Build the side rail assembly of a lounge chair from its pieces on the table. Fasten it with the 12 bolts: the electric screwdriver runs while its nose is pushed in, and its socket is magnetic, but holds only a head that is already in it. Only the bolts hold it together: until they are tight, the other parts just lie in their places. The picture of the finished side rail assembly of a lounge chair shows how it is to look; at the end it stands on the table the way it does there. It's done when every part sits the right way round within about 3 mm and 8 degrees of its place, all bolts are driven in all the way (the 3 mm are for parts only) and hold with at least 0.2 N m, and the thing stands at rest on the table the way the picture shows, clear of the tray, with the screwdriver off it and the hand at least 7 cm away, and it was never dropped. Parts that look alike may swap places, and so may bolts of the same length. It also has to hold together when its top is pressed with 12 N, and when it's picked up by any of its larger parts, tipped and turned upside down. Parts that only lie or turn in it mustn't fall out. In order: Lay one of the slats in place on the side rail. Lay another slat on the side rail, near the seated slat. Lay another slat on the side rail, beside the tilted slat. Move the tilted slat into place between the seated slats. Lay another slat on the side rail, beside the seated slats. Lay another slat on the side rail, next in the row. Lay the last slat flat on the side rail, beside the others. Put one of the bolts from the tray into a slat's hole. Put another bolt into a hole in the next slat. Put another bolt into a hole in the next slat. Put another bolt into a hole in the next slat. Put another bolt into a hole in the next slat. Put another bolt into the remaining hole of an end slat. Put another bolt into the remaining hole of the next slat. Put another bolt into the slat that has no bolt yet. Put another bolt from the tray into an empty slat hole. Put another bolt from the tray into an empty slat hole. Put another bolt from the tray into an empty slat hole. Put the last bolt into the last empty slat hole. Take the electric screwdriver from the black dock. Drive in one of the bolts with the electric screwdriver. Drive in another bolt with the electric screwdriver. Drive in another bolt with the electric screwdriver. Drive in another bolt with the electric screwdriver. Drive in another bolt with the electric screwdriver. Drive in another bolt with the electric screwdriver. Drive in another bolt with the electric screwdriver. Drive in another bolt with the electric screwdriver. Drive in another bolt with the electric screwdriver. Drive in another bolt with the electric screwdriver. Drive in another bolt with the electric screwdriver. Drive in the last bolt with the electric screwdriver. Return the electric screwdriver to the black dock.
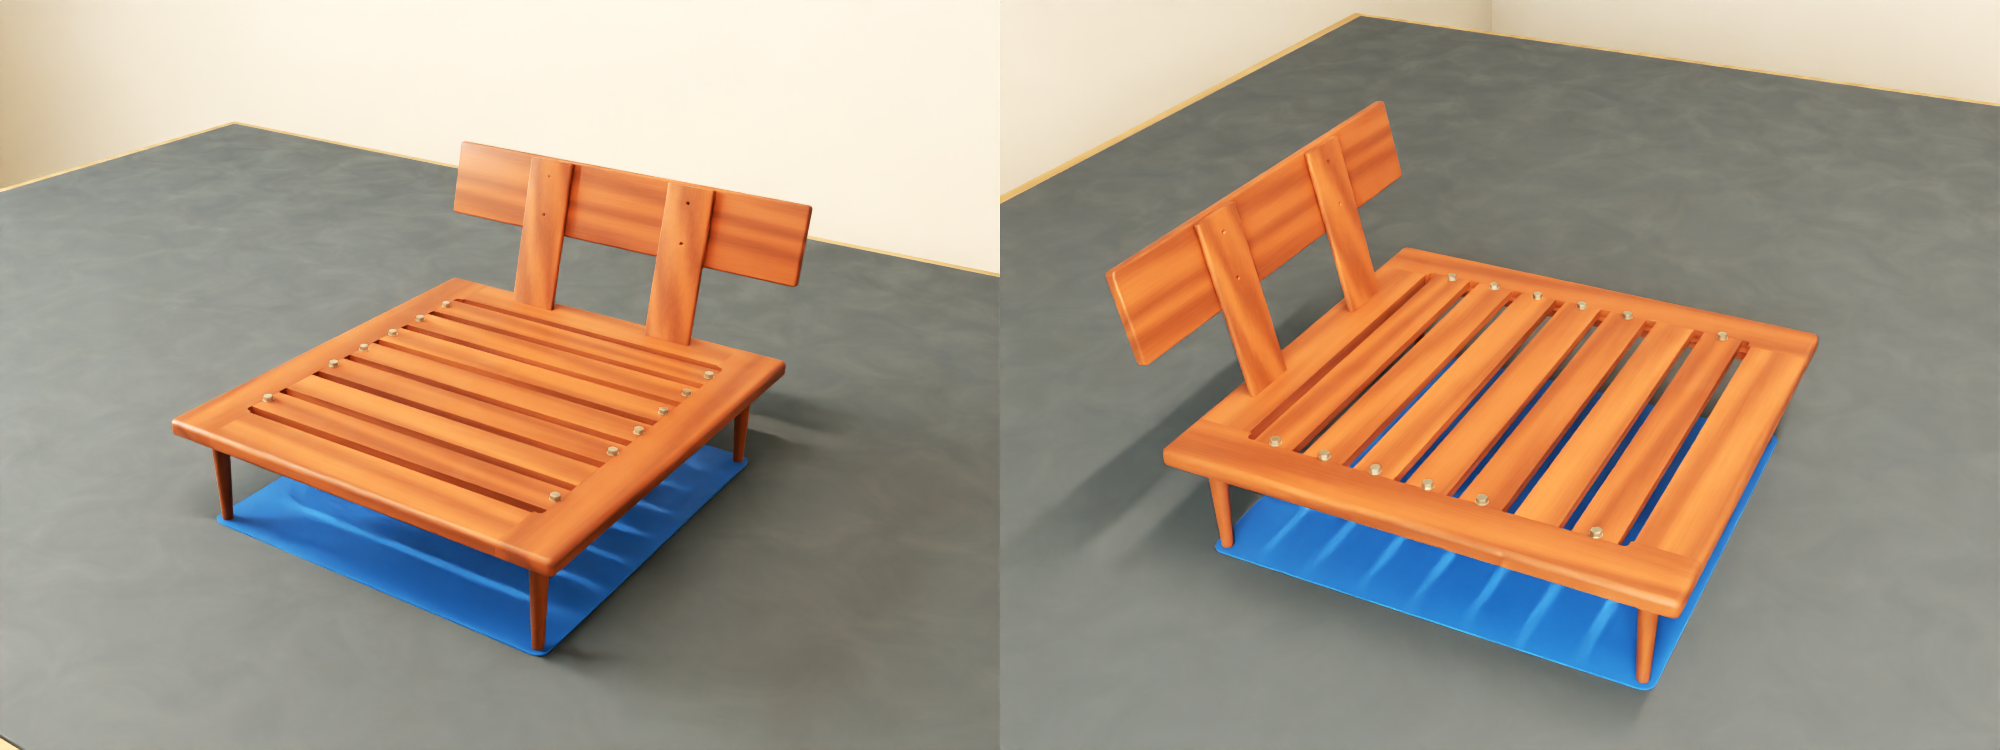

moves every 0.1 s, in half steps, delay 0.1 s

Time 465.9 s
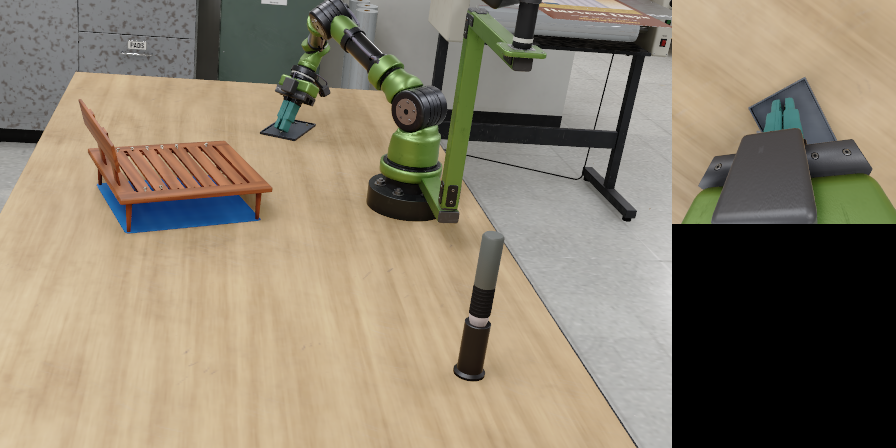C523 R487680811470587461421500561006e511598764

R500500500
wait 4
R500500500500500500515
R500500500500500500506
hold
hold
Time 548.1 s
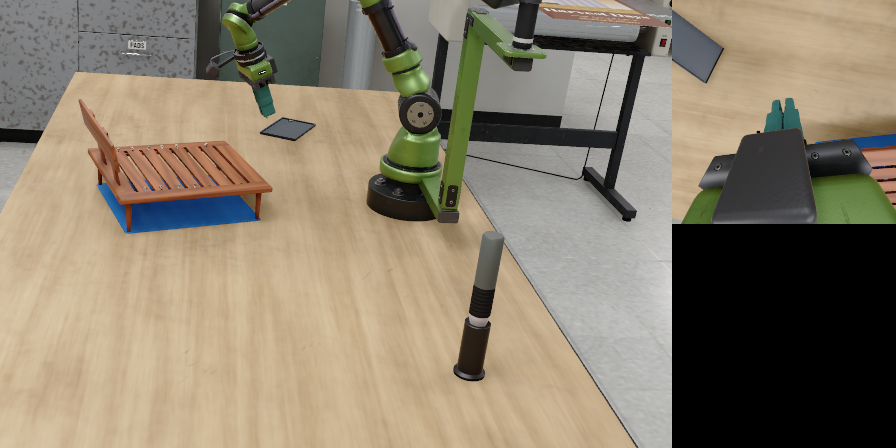C523 R480653753529594516545501411006e524560715

R483488392489500519500
R480492391489500519500
R476494391489500519500
R474494392489500519500
R474494392489500519500
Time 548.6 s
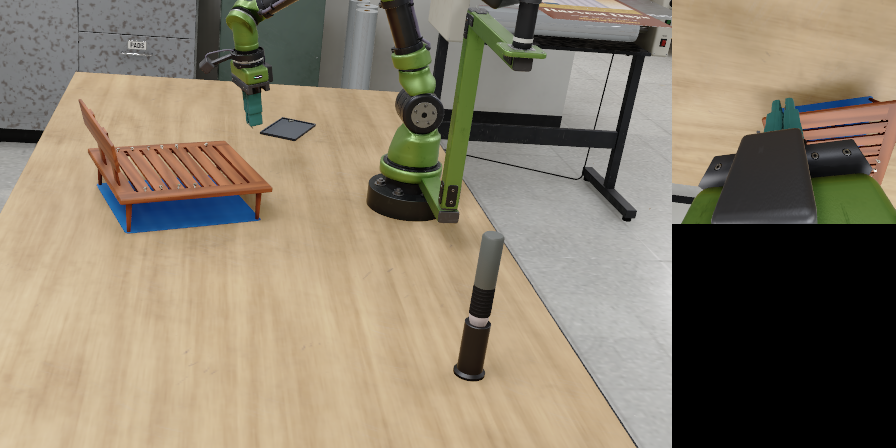C523 R474650723511599507545501411006e535555710

R474496392489500519500
R477498393491500518500
R479500394491500518500
R482500395489500519500
R482504395489500519500
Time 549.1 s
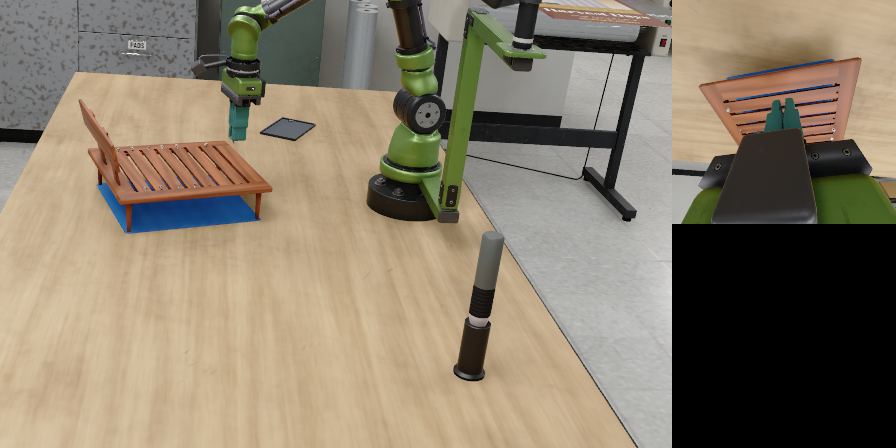C523 R468650694494600498545501411006e538555706

R479512394490500516500
R479520401492500515500
R482530421493500513500
R489536447494500510500
R495534478496500506500
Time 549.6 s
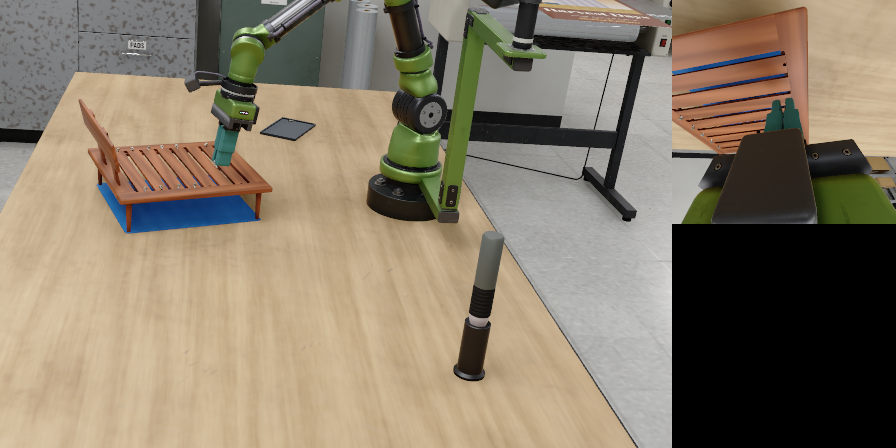C523 R463656671481598491544500410006e534557699

R498524496
hold
R501504502
hold
hold
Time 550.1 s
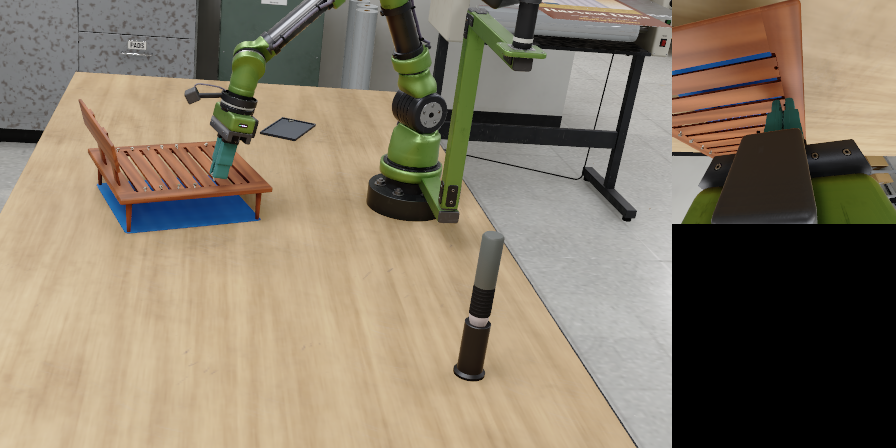C523 R463660670480598491544500410006e533557698

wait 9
R497502499
R493506499
R493510499
R495510498
R495506498
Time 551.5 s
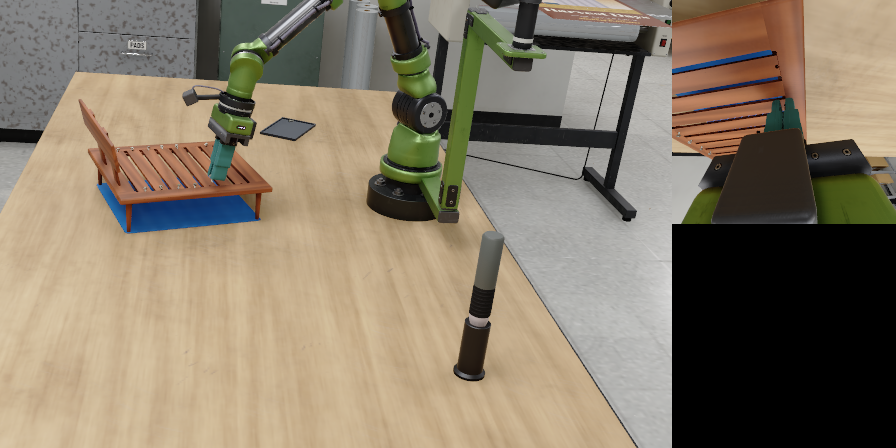C523 R462661670480598491545501411006e531558697

R495504498
hold
R500502500
hold
R501504502
R502504499
